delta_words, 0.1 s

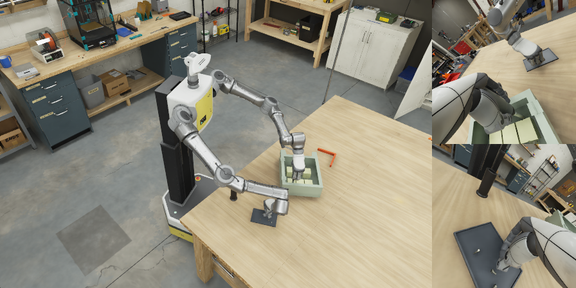R 285 1543 1055, 0 100 0, -22 0 98, 0, tips 19 44 122, 20 56 123, 7 48 69, -11 46 61. L 459 1405 1238, 3 100 8, -7 -8 99, 21, tips 15 -31 133, 27 -68 134, 7 -69 134, -11 -46 61. Base. Camera 1554, -1 68 74, 100 1 0

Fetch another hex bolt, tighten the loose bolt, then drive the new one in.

R right 0t500504499i501496499m500500500r500500500 L up 1 tipaway 0 close 15t494466486i497515495m498516493r500501500 B500500500
